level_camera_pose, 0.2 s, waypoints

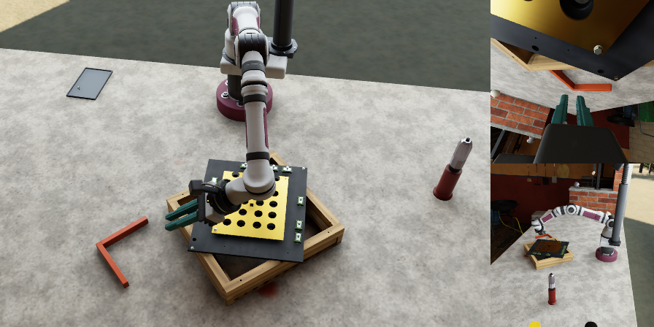R -160 862 626, -77 63 7, 5 18 -98, 13. Camera 966, 0 73 68, 100 0 0
R460715407423563507505518402013

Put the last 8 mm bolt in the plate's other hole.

R448716411429568515498520402013
